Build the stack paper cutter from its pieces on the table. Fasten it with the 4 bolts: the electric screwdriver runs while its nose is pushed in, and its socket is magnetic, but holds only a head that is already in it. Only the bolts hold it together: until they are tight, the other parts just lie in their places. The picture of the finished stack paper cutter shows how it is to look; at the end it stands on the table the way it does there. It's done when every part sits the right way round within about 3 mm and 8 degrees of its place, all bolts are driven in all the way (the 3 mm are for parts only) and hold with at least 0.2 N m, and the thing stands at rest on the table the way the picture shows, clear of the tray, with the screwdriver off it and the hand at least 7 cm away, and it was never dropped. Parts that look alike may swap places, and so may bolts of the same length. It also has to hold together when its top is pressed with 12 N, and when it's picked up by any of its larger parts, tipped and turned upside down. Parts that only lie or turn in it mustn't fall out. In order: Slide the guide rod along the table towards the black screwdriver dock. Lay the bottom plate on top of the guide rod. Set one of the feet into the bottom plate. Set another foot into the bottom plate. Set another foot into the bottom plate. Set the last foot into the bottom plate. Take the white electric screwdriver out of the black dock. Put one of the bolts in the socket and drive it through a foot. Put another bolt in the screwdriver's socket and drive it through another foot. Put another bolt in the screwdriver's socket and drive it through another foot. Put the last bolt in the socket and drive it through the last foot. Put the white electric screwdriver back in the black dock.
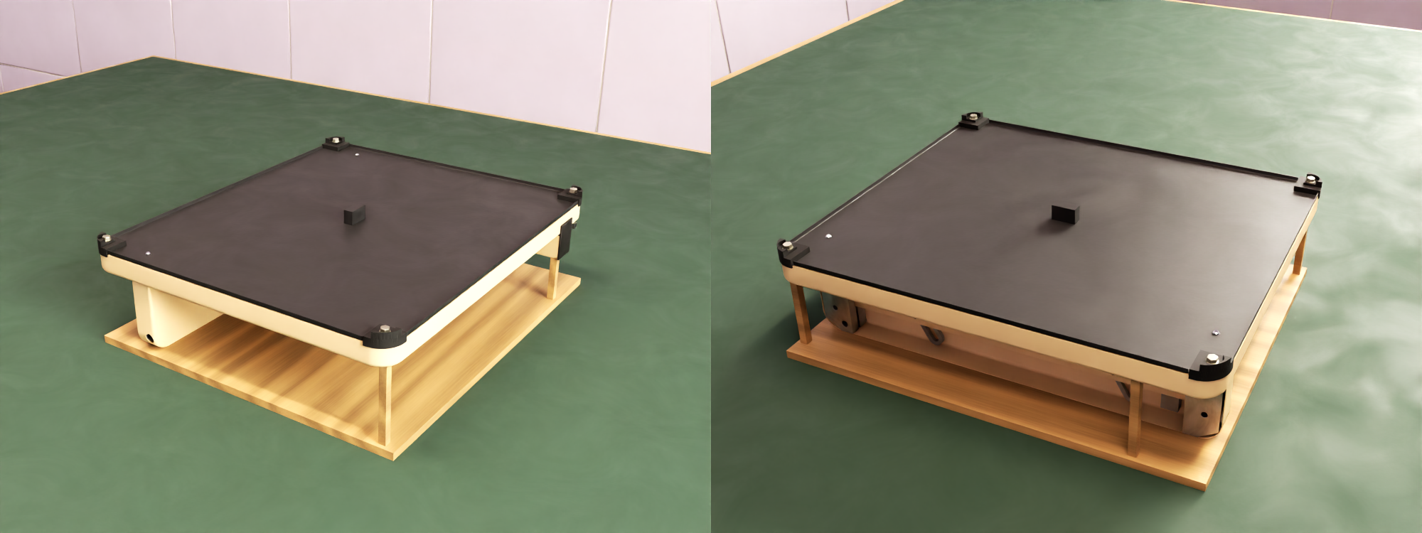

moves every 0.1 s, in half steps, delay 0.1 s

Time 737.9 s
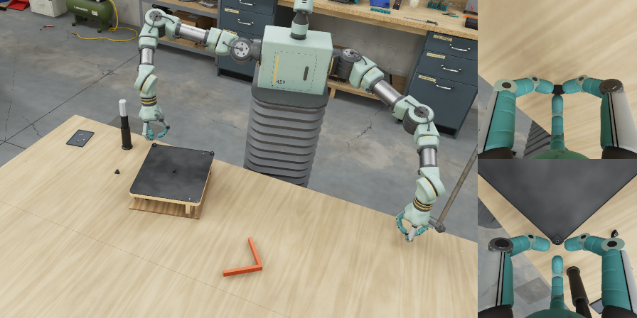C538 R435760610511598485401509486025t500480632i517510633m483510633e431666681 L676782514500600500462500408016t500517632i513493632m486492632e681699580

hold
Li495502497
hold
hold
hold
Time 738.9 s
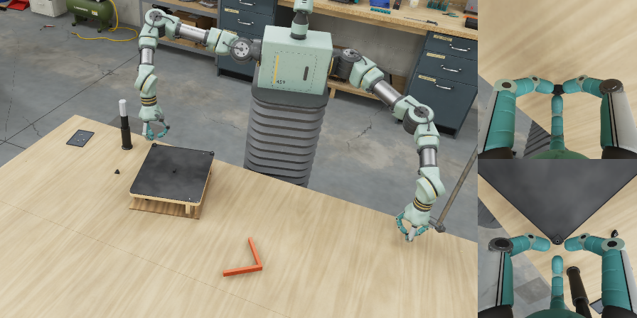C538 R435760610511598485401509486025t500480632i517510633m483510633e431666681 L676782514500600500462500408016t500517632i514493632m486492632e681699580

hold
Li496501498
hold
hold
hold
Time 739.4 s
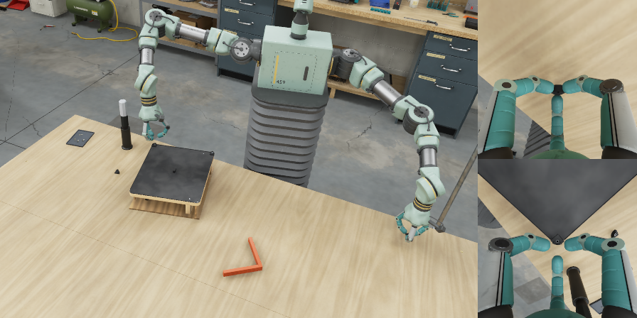C538 R435760610511598485401509486025t500480632i517510633m483510633e431666681 L676782514500600500462500408016t500517632i513493632m486492632e681699580

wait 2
R503494501500502500500 L497492503500502500500m507506494
R512486497502510495500 L492480506502506504500
R525476488502520486500m499500500 L480466514502516508500
R549472477506536475500 L456458525503530516500e518472510
R573472466510552465500t500499500i501501499e492534482 L431454536504544522500
R595472458515564456500 L407450543503554530500
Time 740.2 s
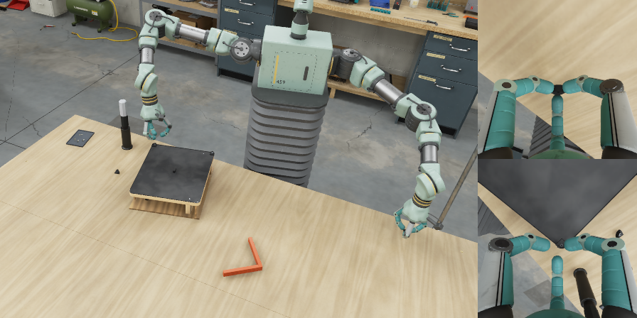C538 R441757608519597485402519501025t500480632i517510633m482510633e430667680 L671776516494600501451498413016t500517632i513493631m486492632e684695582

R610472452520570449500t500498500i502501500m499501500 L391450550503560534500
R616472451526572446500t500499500 L381446553500564538500
R618470450530572446500t500499500m499501500 L376446555498564538500
R620470449535572447500t500499500 L375448558494564540500
R622468448538570445500i501501500m499501500 L375450558492562541500
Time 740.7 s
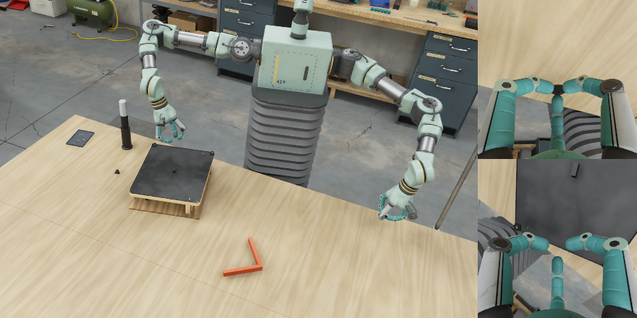C538 R463752598543589486425544549029t500478632i519511633m481511633e428677674 L648767525473596507422483439016t500517632i513493631m486492632e688692585

R621468447543568445500t500499500 L377450559489562543500
R619468447546566446500t500498500i502501500m498501500 L379452558486562542500i497501499
R617468448550562446500t500499500 L379452558483560543500
R619468447554560446500t500499500e507570433 L380452555481558544500
R619470447557556447500t500499500 L377452554477556546500
